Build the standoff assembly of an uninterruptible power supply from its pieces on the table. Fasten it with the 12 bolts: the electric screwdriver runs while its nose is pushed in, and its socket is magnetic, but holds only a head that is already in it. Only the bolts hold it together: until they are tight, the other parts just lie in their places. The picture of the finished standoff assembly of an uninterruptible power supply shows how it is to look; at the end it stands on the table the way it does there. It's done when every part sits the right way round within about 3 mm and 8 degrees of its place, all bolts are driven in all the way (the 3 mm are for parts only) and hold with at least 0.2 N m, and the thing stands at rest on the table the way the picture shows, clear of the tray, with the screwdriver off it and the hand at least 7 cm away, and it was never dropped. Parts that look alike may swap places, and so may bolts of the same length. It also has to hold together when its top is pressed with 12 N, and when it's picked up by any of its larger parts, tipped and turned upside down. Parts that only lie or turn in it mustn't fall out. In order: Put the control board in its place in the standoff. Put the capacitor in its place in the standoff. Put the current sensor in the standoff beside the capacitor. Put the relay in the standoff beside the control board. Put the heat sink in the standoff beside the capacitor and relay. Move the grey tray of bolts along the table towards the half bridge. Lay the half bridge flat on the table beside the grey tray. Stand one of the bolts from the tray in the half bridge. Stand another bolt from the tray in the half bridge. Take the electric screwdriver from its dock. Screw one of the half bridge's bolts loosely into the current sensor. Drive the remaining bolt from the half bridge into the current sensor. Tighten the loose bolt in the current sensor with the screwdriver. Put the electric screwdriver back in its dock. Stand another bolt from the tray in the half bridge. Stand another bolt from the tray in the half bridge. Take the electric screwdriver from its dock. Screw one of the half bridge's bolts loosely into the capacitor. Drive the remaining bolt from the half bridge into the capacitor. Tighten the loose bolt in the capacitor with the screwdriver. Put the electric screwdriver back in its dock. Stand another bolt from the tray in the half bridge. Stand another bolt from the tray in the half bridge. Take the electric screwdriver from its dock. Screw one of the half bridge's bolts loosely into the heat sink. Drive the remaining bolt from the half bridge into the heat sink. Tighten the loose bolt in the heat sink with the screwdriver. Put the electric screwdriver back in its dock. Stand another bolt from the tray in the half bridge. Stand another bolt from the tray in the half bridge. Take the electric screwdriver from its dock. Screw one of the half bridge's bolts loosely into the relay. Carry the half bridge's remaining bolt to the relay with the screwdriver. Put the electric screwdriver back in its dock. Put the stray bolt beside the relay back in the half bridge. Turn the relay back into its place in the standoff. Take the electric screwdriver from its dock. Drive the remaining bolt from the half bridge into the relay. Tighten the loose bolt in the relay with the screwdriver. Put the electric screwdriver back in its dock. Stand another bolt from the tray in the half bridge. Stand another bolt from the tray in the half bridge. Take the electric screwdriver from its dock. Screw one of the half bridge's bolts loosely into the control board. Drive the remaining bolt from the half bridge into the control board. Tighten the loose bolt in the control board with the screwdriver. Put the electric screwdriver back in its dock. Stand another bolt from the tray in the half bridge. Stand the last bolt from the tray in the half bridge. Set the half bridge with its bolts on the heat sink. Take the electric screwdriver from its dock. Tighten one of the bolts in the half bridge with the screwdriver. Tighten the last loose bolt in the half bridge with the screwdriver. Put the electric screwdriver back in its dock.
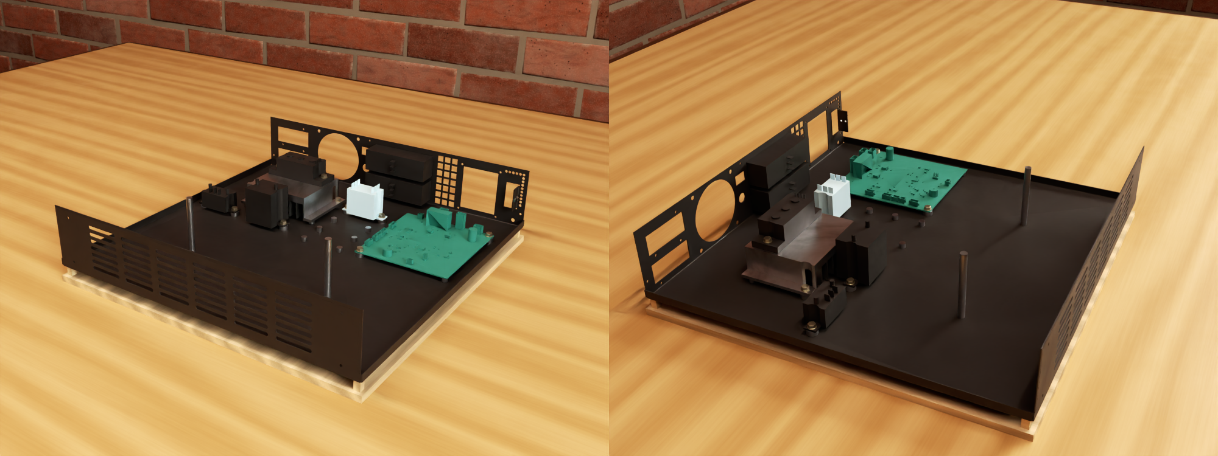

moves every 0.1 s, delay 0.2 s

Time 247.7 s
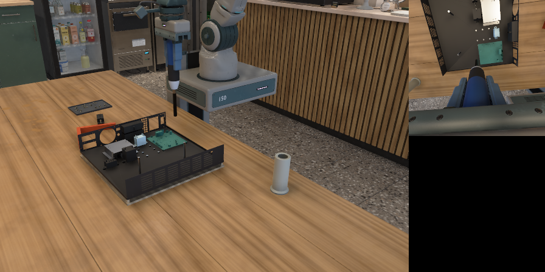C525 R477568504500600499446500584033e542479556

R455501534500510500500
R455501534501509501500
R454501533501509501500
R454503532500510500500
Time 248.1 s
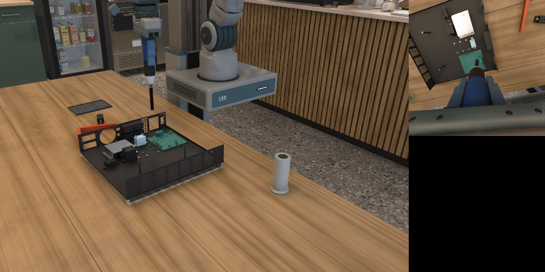C525 R459568518500600499458501591033e533477555

R456505531500510500500e471505485
R457508530500510501500
R457510529500509501500
R457513531500509501500
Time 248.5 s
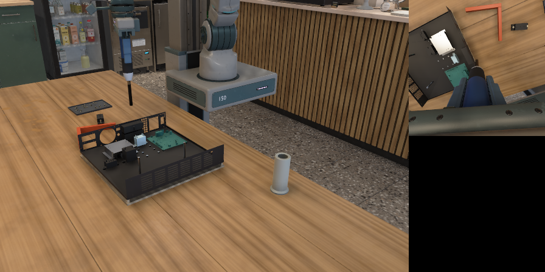C525 R443570529500600500470500595033e521477551

R456514532500509500500
R458516532500509500500e459516485
R461517529500509501500
R468519525500507501500
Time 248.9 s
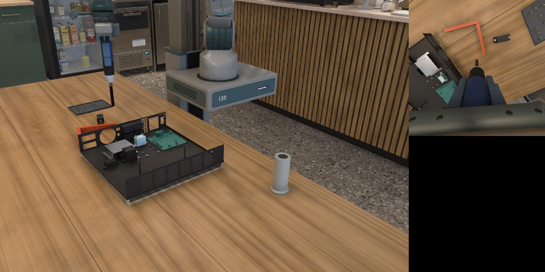C525 R423576543500600500484500599033e506481545

R477519518500505501500
R487519510
R495517504500501500500
R500513501
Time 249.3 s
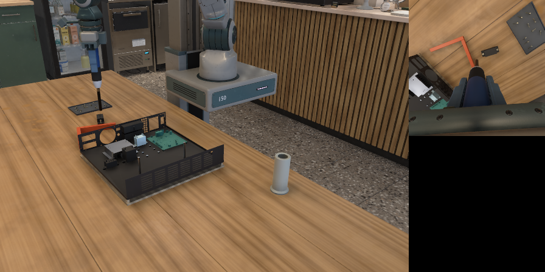C525 R411583552499600500492500600033e491488541

R500507501
R501503500
hold
hold
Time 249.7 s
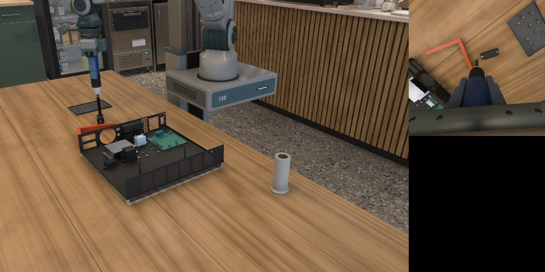C525 R410589553499600500493500600033e488490540

R500498500
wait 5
R500499501
R501501505
R502503510
R503506514
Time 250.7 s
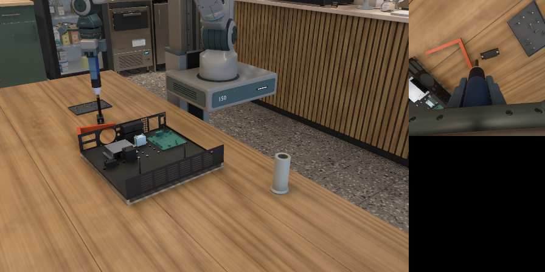C525 R410589553499600500493500600033e487490540

R503507513
R501508509
R500508503
R499507500
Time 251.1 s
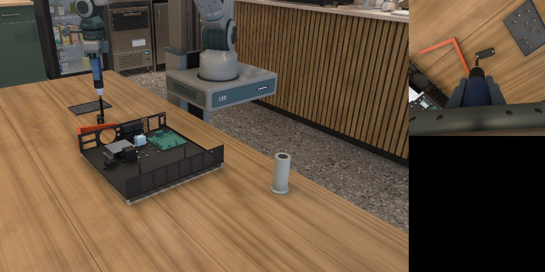C525 R411591558499600500493500600033e486490541

R499504499
R498501499
R496500499
R496499499
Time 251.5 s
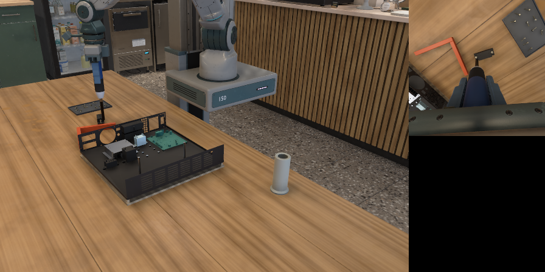C525 R411595559499600500493500600033e484491540

R497498499
R499496500
R499496501
R497497500
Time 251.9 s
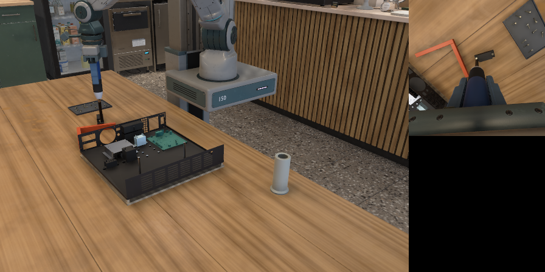C525 R409595558499600500493500600033e483492540

R496499499
R497501499e498504495
R499502500
R499501499
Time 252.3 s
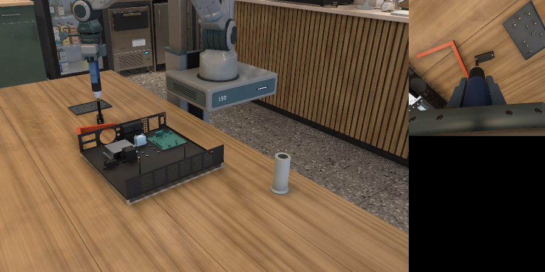C525 R408594558499600500493500600033e483492540

R498500499
R498500499
hold
hold
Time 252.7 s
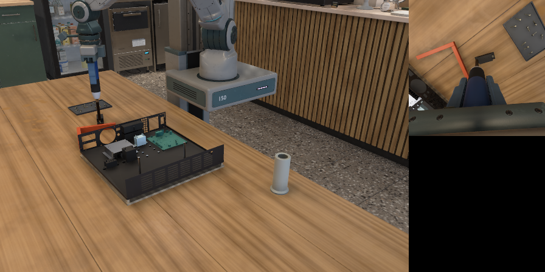C525 R407595558499600500493500600033e482493539

R500500500
hold
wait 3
R501498500500499501500
R501497500500497501500
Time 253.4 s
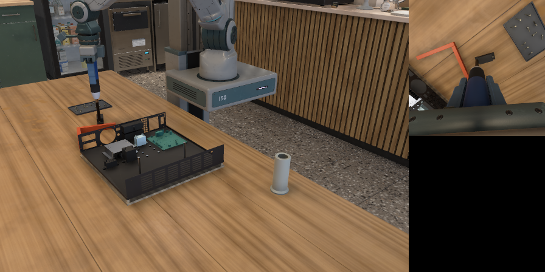C525 R407595558499600500493500600033e482493539

R502497501500491500500
R502498501500485500500
R501500501500488500500
R500501500
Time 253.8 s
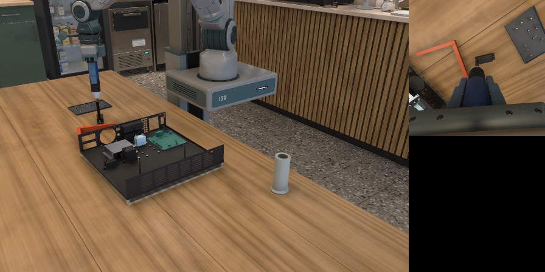C525 R408595558499600500485500599033e483492540

hold
R498500499
hold
hold
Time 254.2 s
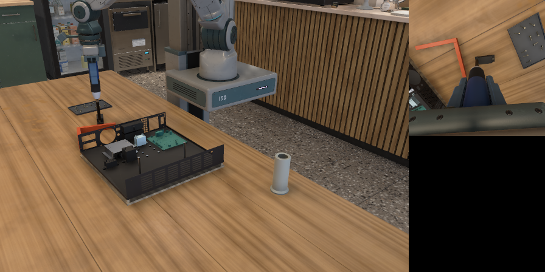C525 R408595558499600500477500597033e482491541

hold
hold
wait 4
R501498500500499500500
R501497500500497500500
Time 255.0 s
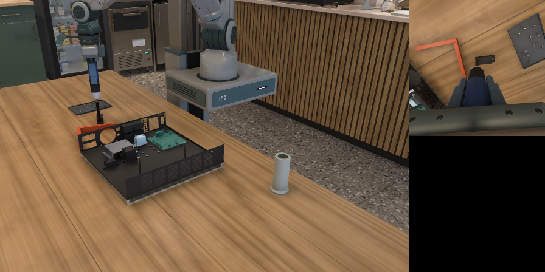C525 R407595558499600500477499597033e482492541

R502497501499491500500
R502498501499485500500
R501500501500488500500
R500501500
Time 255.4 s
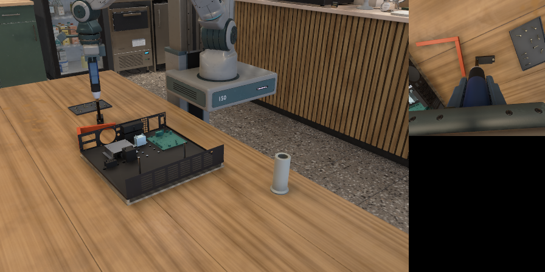C525 R408595558499600500472500596033e482491542

R499501499500499500500
R498501499
hold
hold
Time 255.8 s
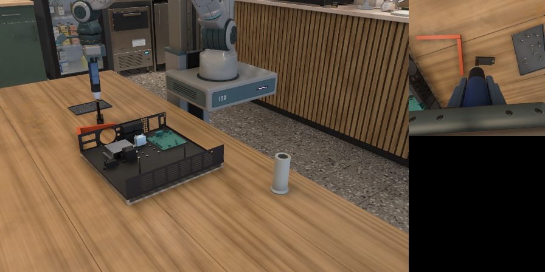C525 R408595558499600500462500592033e482490543

hold
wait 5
R500499500500499500500
R501497500500498500500
R502497500500495500500
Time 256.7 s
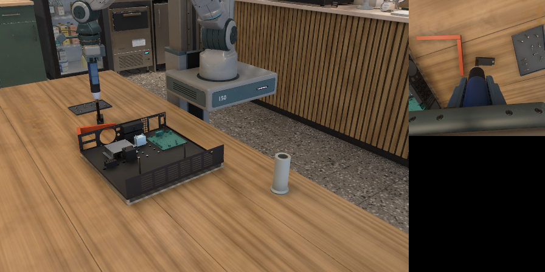C525 R407595558499600500461500592033e481490543

R502498501500492500500
R501499501500493500500
R499500501
R498500500
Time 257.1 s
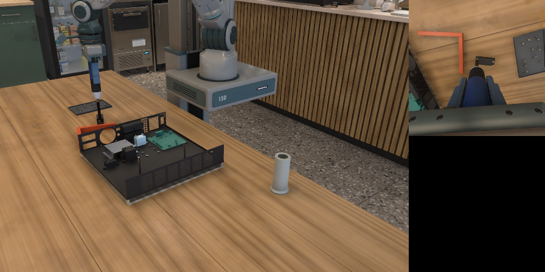C525 R408595558499600500455500590033e482489544

R498501499
hold
hold
R500499500
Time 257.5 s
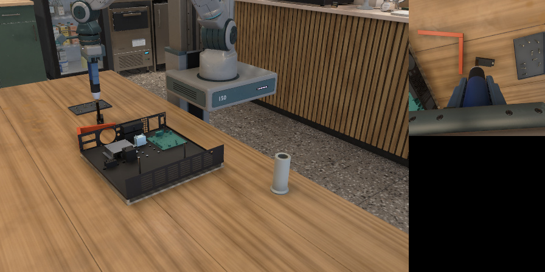C525 R407595558499600500453500588033e481489544

hold
hold
R500499500
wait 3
R500497500
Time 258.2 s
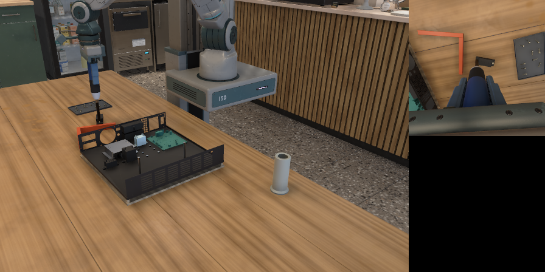C525 R407595558499600500453500588033e481489544

R500495500
R501490500
R501485499500499500500
R504477491500494500500
R508471479500487500500e521489504
